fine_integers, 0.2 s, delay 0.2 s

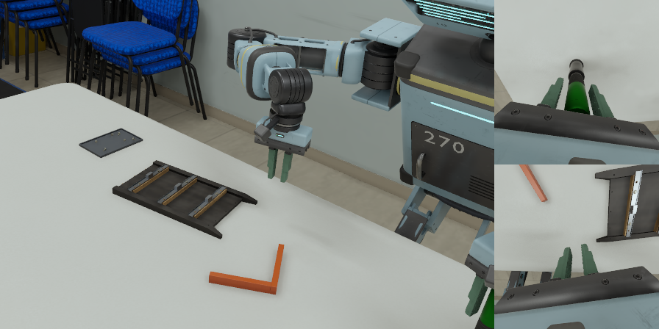R 395 -301 883, 0 -1 -100, 28 -96 1, 19. L 544 195 914, 0 0 -100, -32 -95 0, 49. Base. Camera 1216 227 1461, -69 -52 -50, -63 77 8
39537,-30072,88309,31035,4430,11,1897,54387,19540,91411,-30983,5139,-8,4909,0,0,0

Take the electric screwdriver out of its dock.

39482,-30067,88240,31035,4436,-27,1897,54379,19573,90917,-30953,5131,-37,0,-2,-16,0
